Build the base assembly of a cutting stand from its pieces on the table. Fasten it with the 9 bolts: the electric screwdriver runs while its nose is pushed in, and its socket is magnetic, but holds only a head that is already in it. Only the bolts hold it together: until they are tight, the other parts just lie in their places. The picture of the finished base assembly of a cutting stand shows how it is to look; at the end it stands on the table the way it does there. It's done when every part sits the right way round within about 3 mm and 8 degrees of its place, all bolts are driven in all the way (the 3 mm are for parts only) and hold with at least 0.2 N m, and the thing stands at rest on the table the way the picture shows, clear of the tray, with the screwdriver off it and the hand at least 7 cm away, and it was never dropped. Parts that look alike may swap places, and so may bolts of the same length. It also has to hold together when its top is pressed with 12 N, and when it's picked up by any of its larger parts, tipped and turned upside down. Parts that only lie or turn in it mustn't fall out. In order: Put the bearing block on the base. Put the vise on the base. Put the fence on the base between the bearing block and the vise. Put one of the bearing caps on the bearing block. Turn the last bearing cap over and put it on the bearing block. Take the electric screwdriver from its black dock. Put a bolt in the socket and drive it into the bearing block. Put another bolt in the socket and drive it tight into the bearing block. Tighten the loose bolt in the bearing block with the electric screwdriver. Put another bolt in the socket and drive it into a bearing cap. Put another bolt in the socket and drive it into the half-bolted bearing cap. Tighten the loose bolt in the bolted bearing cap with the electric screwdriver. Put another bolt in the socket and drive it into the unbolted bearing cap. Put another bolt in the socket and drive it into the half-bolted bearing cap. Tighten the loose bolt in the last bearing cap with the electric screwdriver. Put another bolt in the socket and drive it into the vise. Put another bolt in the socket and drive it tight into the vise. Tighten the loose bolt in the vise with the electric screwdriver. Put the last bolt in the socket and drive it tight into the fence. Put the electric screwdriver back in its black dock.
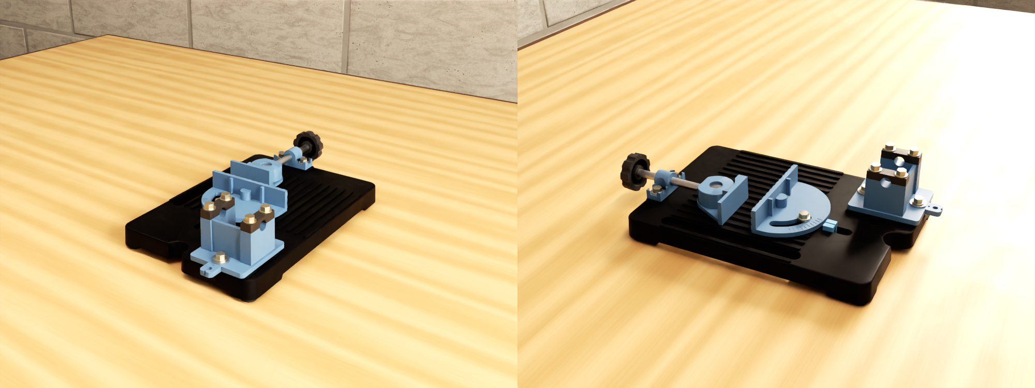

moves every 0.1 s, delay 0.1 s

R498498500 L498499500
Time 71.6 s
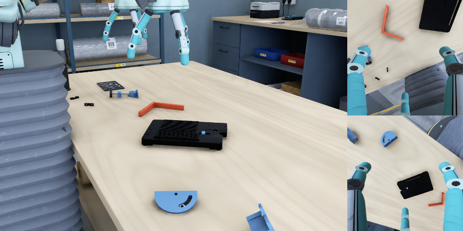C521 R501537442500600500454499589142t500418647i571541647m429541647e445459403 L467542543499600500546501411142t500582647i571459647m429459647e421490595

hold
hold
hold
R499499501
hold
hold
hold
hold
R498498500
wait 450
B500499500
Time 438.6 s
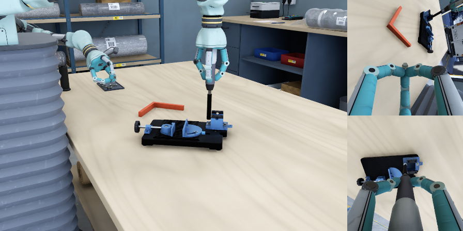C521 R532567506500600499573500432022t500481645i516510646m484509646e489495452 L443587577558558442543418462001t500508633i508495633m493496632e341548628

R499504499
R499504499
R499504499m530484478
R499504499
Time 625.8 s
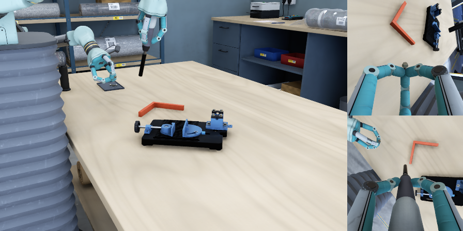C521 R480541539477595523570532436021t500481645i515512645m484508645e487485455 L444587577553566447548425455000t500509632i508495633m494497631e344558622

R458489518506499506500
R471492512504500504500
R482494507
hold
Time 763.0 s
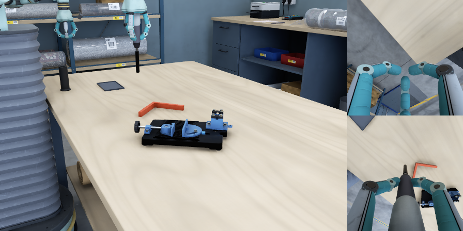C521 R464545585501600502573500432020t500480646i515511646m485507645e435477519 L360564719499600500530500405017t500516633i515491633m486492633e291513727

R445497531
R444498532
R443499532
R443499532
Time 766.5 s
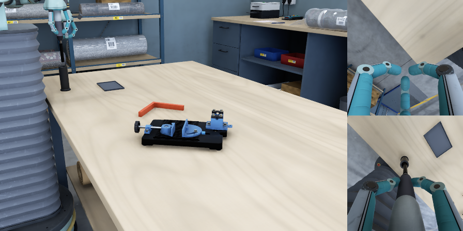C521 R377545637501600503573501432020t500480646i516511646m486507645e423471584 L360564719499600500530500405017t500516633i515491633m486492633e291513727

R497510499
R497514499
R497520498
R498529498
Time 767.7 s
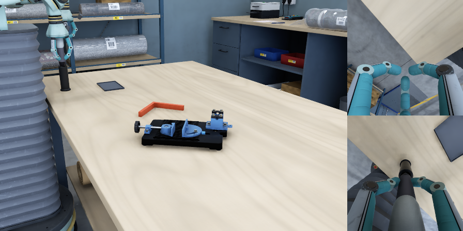C521 R376575637501600503573501432020t500480646i516511646m486507645e424490592 L360564719499600500530500405017t500516633i515491633m486492633e291513727

R500505499
hold
Ri471479477m527485480
hold
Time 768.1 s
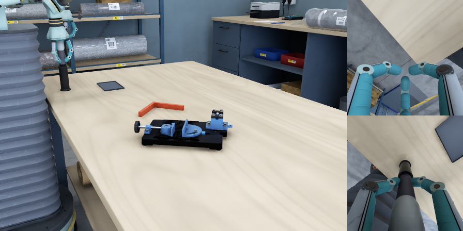C521 R376577637502600503573501432020t500480646i516511646m486507645e425492592 L360564719499600500530500405017t500516633i515491633m486492633e291513727

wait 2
R499499498
R499500498t500515492i481486488m518490489
Rt500503499i496497499m503498499
Rt500499500i501500500m499501500
Rt500498500i502501500m498501500
Rt500497500i502501500m497502500
Rt500494500i505503500m493504500
Rt500485500i515507500m485509501
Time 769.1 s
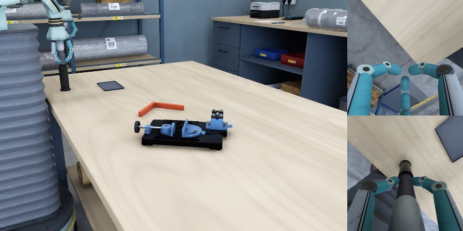C521 R376577637502600503573501432026t500477646i518513646m484509645e425492592 L360564719499600500530500405017t500516633i515491633m486492633e291513727

Rt500486500i516507500m484510501
Ri511505500
Rt500496500
hold
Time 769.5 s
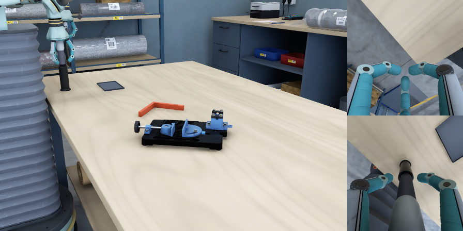C521 R376577637501600503573501432058t500463646i533519646m469518646e425492592 L360564719499600500530500405017t500516633i515491633m486492633e291513727

hold
R500499499
R500497499
R500492499
R500483499
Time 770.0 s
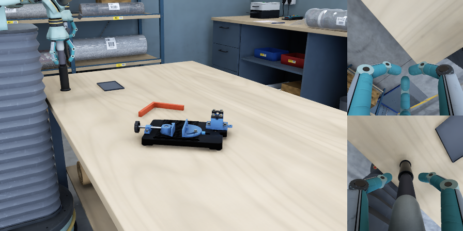C521 R376577637501600503573501432061t500462646i534520646m466519646e425492592 L360564719499600500530500405017t500516633i515491633m486492633e291513727

R499473498
R499463498
R500456498
R500452499
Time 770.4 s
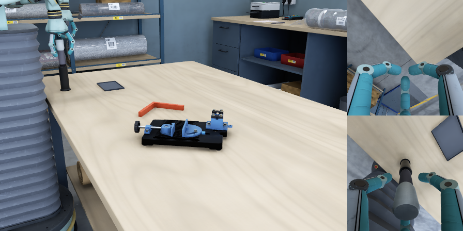C521 R376567637502600503573501432061t500462646i534520646m466519646e424486591 L360564719499600500530500405017t500516633i515491633m486492633e291513727

R499454499
R499460499
R500470499
R500481499
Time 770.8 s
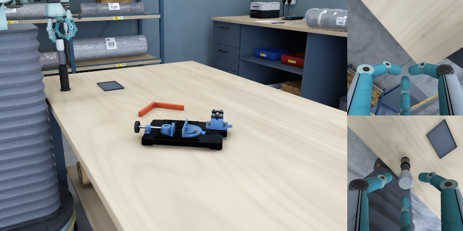C521 R376551637502600503573501432061t500462646i534520646m466519646e423475587 L360564719499600500530500405017t500516633i515491633m486492633e291513727

R500489499
hold
hold
hold
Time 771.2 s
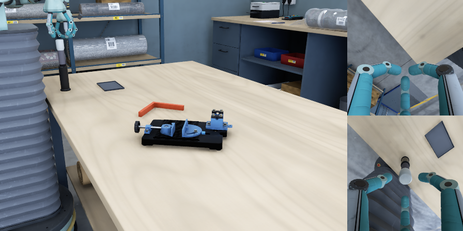C521 R376548637501600503573501432061t500462646i534520646m466519646e422472586 L360564719499600500530500405017t500516633i515491633m486492633e291513727

hold
hold
hold
hold
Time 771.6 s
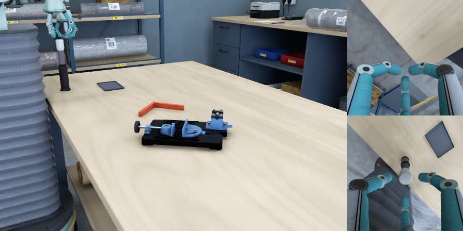C521 R376548637501600503573501432061t500462646i534520646m466519646e422472586 L360564719499600500530500405017t500516633i515491633m486492633e291513727

hold
hold
hold
hold
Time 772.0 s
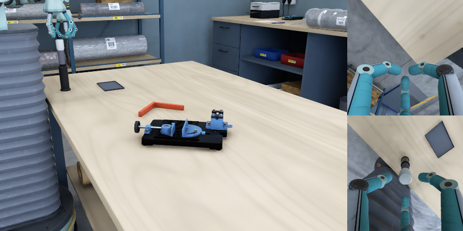C521 R376548637501600503573501432061t500462646i534520646m466519646e422472586 L360564719499600500530500405017t500516633i515491633m486492633e291513727

done
